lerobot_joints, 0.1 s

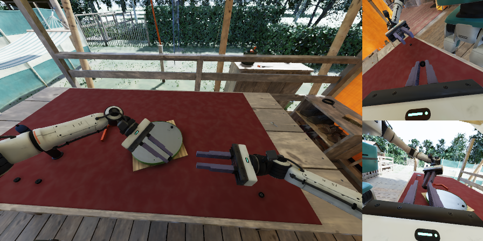R joints 34 57 -66 105 -17 46 -113, 368 -38 200, 0 100 1, 100 0 0, 32. L joints 59 51 -75 93 -50 68 -106, 395 86 152, -29 -80 -53, -83 49 -29, 19. Torso joints 378. Base. Camera 152 8 591, 72 7 -69, 9 -100 0
{"right_j1.pos": 34.3, "right_j2.pos": 56.9, "right_j3.pos": -66.2, "right_j4.pos": 104.6, "right_j5.pos": -17.4, "right_j6.pos": 45.9, "right_j7.pos": -113.2, "right_grip.pos": 25, "left_j1.pos": 59.4, "left_j2.pos": 51.0, "left_j3.pos": -75.1, "left_j4.pos": 92.6, "left_j5.pos": -50.3, "left_j6.pos": 67.7, "left_j7.pos": -105.8, "left_grip.pos": 15, "t1.pos": 377.6, "forward.pos": 0.0, "left.pos": 0.0, "turn_left.pos": 0.0}

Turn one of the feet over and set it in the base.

{"right_j1.pos": 34.2, "right_j2.pos": 56.8, "right_j3.pos": -66.2, "right_j4.pos": 104.6, "right_j5.pos": -17.4, "right_j6.pos": 46.0, "right_j7.pos": -113.2, "right_grip.pos": 25, "left_j1.pos": 66.9, "left_j2.pos": 47.7, "left_j3.pos": -78.5, "left_j4.pos": 91.6, "left_j5.pos": -62.2, "left_j6.pos": 74.1, "left_j7.pos": -106.8, "left_grip.pos": 11, "t1.pos": 377.5, "forward.pos": 0.0, "left.pos": 0.0, "turn_left.pos": 0.0}
